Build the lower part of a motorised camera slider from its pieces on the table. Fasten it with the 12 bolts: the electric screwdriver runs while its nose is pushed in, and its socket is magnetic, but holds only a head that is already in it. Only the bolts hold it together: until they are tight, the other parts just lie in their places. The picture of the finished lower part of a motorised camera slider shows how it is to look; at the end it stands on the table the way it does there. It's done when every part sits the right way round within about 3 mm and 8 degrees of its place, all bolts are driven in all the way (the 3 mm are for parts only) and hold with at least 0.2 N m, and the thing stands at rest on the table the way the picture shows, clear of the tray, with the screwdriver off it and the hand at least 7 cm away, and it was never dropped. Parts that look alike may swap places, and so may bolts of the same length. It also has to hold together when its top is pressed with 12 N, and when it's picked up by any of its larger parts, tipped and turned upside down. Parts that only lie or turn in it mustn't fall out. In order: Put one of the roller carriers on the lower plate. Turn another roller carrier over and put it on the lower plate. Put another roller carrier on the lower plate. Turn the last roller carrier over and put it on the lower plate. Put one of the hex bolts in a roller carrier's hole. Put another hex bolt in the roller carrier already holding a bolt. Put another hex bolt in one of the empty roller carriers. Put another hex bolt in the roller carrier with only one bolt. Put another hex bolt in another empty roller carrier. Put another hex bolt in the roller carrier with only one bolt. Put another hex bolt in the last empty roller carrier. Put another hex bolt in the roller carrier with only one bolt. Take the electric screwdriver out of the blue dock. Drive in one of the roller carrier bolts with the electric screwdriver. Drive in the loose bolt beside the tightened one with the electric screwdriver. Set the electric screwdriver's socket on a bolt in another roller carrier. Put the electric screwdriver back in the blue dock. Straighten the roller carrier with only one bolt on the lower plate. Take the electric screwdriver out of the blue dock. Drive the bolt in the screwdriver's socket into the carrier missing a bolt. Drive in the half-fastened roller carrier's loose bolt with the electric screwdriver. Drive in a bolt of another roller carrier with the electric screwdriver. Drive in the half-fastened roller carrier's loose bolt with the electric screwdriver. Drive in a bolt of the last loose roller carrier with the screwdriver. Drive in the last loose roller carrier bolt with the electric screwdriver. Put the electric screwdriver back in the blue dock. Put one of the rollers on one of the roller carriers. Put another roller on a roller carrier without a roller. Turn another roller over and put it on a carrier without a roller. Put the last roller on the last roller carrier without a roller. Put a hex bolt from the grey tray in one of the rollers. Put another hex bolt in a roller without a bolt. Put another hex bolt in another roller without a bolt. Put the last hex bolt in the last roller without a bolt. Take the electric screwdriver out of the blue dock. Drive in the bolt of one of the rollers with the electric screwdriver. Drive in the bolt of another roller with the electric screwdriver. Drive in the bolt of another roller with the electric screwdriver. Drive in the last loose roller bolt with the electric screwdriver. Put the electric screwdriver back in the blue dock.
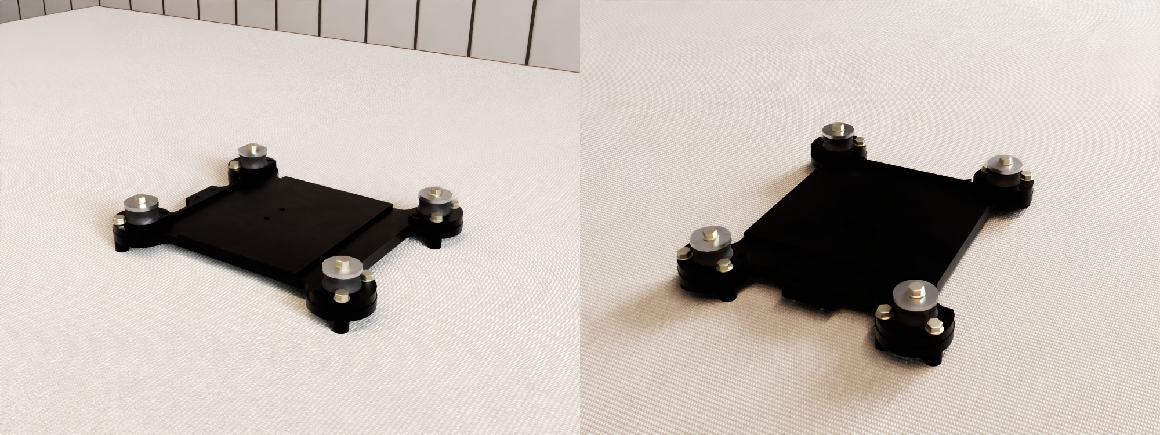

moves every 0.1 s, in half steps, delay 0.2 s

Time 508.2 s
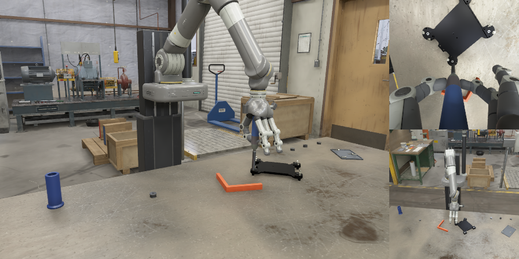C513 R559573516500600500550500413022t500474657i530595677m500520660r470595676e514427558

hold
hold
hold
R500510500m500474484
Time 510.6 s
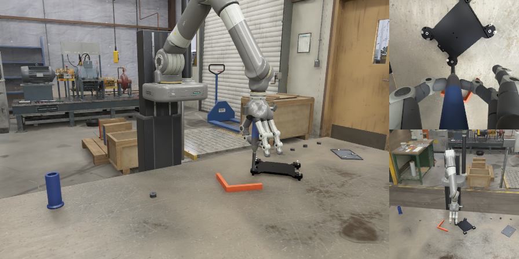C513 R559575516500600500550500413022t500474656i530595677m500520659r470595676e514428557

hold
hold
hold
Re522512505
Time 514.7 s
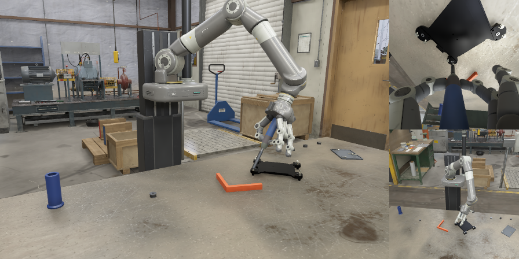C513 R571575522460589480550503413023t500474657i530595677m500520660r470595676e545443580

hold
hold
hold
hold
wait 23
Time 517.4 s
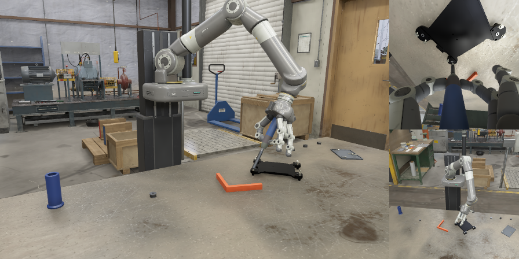C513 R571575522460589480550503413023t500474657i530595677m500520660r470595676e545443580

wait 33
R495490497503500495500
R488480495505500488500
R475468492509500477500
R464462494515500469500
R459470498519500463500
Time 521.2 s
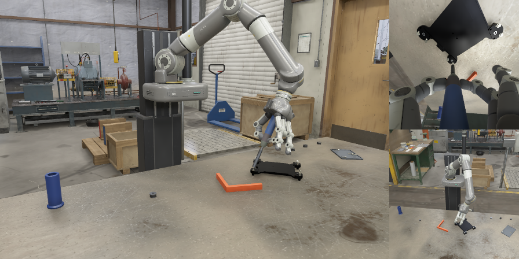C513 R569572521466592482550502414023t500474657i530595677m500520660r470595676e542439579

R459482504519502460500
R465490506516502466500
R474494503511500475500
R486498502507500486500
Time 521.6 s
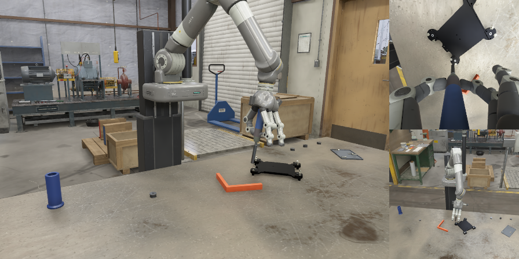C513 R560567521495600495550499414023t500474657i530595677m500520660r470595676e519423570

hold
hold
hold
hold
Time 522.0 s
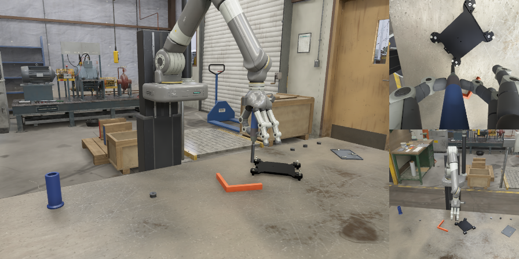C513 R559567522501600498550498414023t500474657i530595677m500520660r470595676e514421567

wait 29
R501498502m500475485
R506502510496500501500
R512506521490500503500
R518506527487500503500
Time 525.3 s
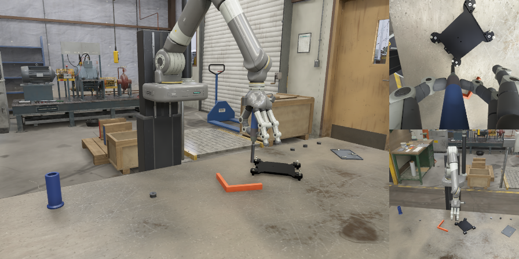C513 R559567522500600498550498413023t500474657i530595677m500520660r470595676e515421568

R518508524487500503500
R509508514
R504508505497500503500
R500504500498500501500
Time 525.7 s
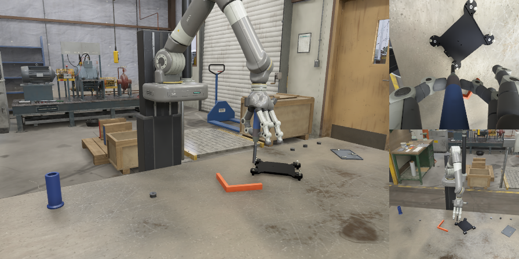C513 R562569527498599489550492414023t500474657i530595677m500520660r470595676e521421575

hold
R498498501
hold
hold
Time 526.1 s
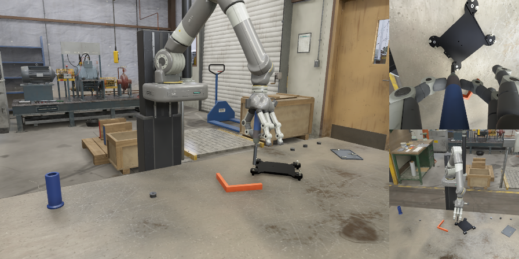C513 R563570527497599488550491414023t500474657i530595677m500520660r470595676e522422575

hold
hold
hold
hold
hold
R500498500
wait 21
R499502498500498500500
hold
hold
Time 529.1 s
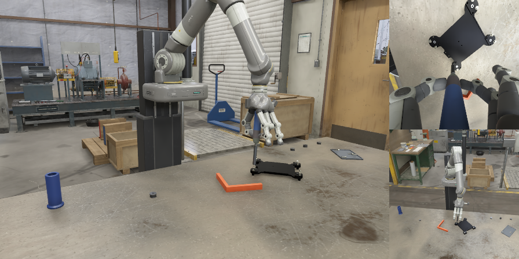C513 R562570527497599488551491414023t500474657i530595677m500520660r470595676e522422575

R500498500
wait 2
R500500500
R500504500
R500504500
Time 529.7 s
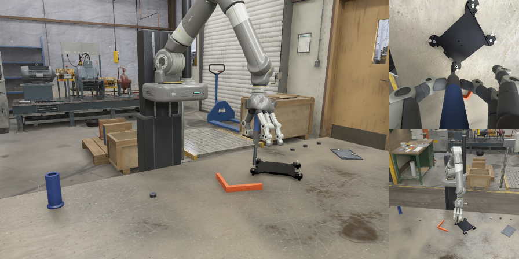C513 R562571527497599488551491415023t500474657i530595677m500520660r470595676e522422575

R497506500
R497508500
R497508500
R498508501
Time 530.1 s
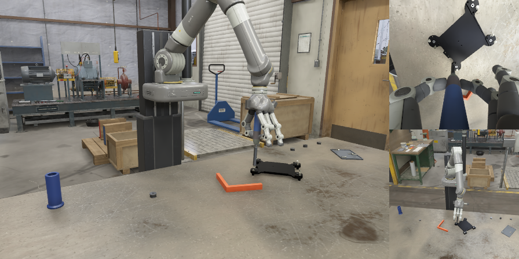C513 R562572526498599488551491415023t500474657i530595677m500520660r470595676e522422575

R498508501
R498508501
hold
R498508501
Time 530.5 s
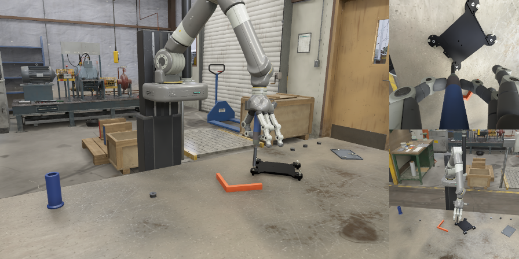C513 R562572526497599488551491415023t500474657i530595677m500520660r470595676e523423574

hold
R498504501
hold
hold
